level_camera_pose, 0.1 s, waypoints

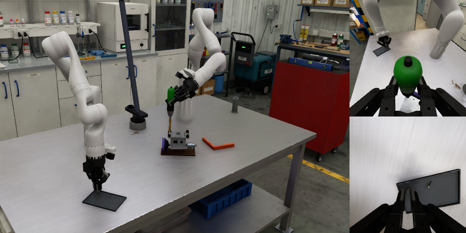R -290 758 1155, 0 100 0, 83 0 -56, 11. L 2 505 1524, -75 56 -36, -43 0 90, 34. Camera 804, 1 36 93, 100 -4 0
R427690539500600500583500444011 L501626631425556464457500590034

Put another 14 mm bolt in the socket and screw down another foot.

R428691539 L501627631425556464457500590000
